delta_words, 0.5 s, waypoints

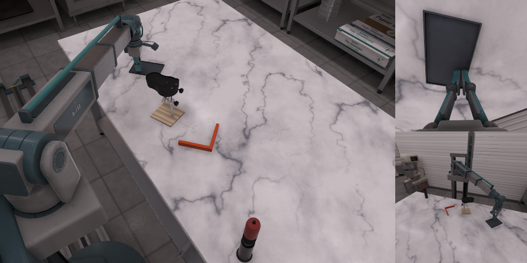R -279 943 1200, 0 100 1, -2 1 -100, 3. Base. Camera 972, 0 76 65, 100 0 0

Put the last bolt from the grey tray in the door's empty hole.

R left 3 down 8 tipaway 0 open 4 B500500500
